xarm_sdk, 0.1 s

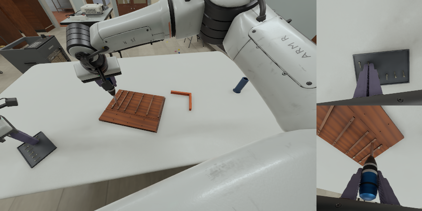R 586 55 172, 53 4 -85, -8 100 0, 37. L 508 445 16, 0 0 -100, -76 -65 0, 2. Base. Head -20 50. Camera 143 -26 488, 60 -22 -77, -34 -94 0
right.set_servo_cartesian([586.1, 55.4, 171.8, 180.0, 31.8, -175.6])
right.set_gripper_position(248)
left.set_servo_cartesian([507.8, 445.5, 16.5, 180.0, 0.2, -49.6])
left.set_gripper_position(11)
base.move(0.0, 0.0, 0.0)
head.move(-19.9, 50.1)

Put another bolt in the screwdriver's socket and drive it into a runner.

right.set_servo_cartesian([585.5, 55.4, 173.0, 180.0, 31.8, -175.6])
right.set_gripper_position(182)
left.set_servo_cartesian([507.8, 445.5, 24.5, 180.1, 0.1, -49.5])
left.set_gripper_position(0)
base.move(0.0, 0.1, 0.0)
